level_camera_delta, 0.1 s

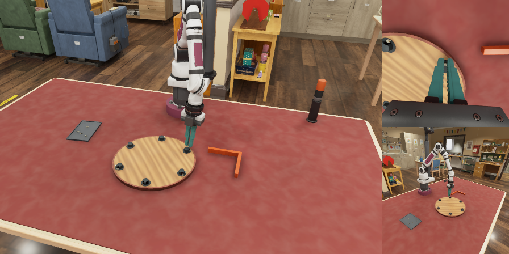R 1 684 950, -11 99 -2, 92 9 -38, 6. Camera 724, 1 54 84, 100 -1 0

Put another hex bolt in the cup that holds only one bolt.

R500503501500500500494
